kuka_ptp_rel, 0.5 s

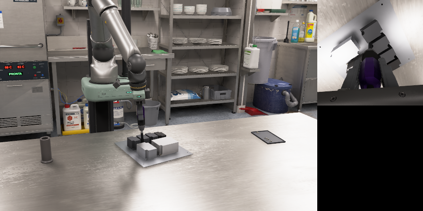R joints 18 40 30 109 -19 40 -54, 509 69 162, -8 10 -99, -97 24 10, 31. Torso joints 584. Base. Camera 1755 -285 595, -90 31 -29, 32 95 2

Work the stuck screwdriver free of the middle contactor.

PTP_REL {A1 0.11, A2 -0.24, A3 0.11, A4 0.08, A5 0.09, A6 0.13, A7 -0.05}
GRIP(0.0)
